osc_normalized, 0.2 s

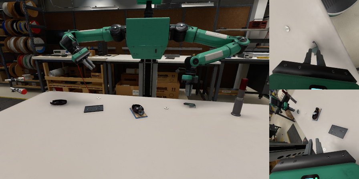R 434 -323 1007, 0 71 -71, 79 -43 -43, 12. L 370 302 838, 22 -3 -98, -68 71 -17, 18. Base. Camera 1291 103 1170, -93 -16 -33, -17 99 0

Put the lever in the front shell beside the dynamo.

[0.000, 0.000, 0.000, 0.000, 0.000, 0.000, 0.78, -0.026, -0.004, -0.056, -0.082, -0.010, 0.332, 0.68, 0.000, 0.000, 0.000]
